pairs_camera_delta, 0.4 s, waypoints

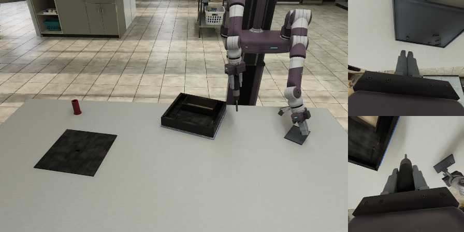R 329 -163 1336, 16 87 47, 94 -29 20, 35. L 690 85 1320, 39 91 18, 68 -41 61, 5. Base. Camera 877, 0 -83 -56

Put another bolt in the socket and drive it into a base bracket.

R: position x=-70 y=-8 z=-6 rotation rx=+6.2 ry=+18.1 rz=+18.7 grip=-10 | L: position x=+0 y=+6 z=+2 rotation rx=-0.9 ry=+0.5 rz=-0.5 grip=+2 | base forward=+0 left=+1 turn_left=+0.0
